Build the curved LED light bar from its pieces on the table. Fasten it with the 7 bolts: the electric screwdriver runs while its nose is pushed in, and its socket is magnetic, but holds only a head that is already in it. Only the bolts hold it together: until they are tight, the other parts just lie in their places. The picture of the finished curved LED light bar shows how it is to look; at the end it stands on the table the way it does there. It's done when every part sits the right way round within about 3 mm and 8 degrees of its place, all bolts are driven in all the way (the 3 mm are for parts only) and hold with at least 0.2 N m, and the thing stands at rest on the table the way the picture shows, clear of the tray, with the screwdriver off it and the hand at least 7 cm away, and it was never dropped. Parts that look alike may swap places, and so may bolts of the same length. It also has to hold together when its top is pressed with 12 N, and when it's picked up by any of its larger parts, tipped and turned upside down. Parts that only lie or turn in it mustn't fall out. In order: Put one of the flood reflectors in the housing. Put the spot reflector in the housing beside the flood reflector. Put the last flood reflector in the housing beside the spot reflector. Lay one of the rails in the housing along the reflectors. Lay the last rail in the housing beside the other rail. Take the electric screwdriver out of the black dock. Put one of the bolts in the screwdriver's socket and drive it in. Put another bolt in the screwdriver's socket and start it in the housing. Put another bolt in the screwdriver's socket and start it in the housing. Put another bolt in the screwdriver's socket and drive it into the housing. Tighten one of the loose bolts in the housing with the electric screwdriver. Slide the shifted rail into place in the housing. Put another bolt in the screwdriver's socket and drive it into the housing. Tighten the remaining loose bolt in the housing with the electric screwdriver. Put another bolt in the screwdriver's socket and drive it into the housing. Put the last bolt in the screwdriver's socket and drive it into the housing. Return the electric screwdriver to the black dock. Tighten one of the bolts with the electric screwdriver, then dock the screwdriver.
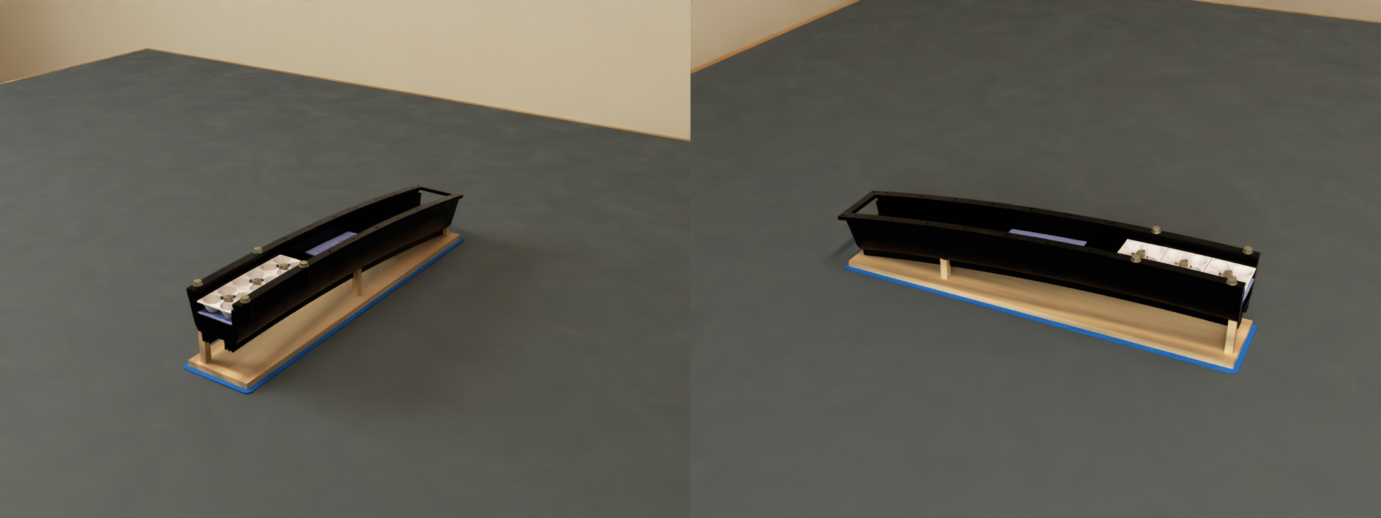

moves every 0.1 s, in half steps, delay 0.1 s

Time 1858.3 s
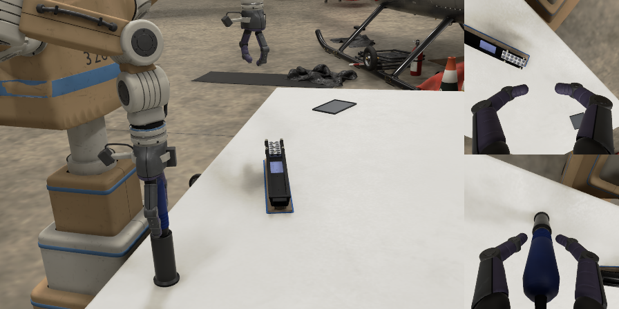C521 R461599452500600500504500600048t500468646i500532647e415505436 L510566603500600499456501590040t500528630i500472631e484482650

R499456502
R500436500
R500420500
R499416502
R499414502e494448519
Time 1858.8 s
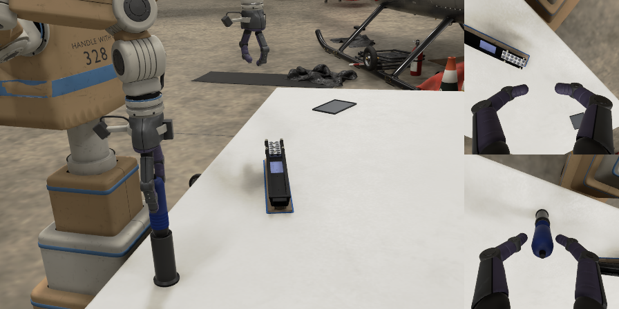C521 R461583452501600500504500600048t500468646i500532647e411498437 L510566603500600499456501590040t500528630i500472631e484482650

R499416502t500496500i500503500e496440524
R499414502t500492500i500508500e494438528
R497420501t500497500i500503500
R497438501t500493500i500508500e497458525
R498458504
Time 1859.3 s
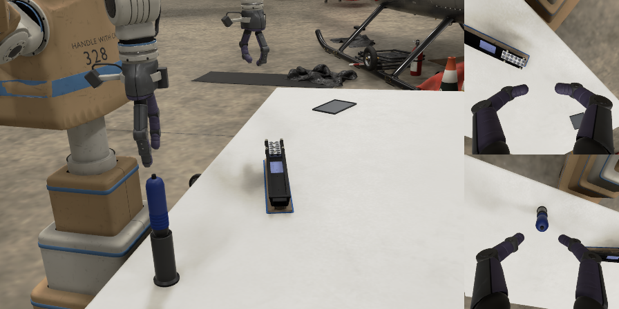C521 R461564452501600500504500600058t500462646i500537647e408486441 L510566603500600499456501590040t500528630i500472631e484482650

R498476504
hold
hold
hold
hold
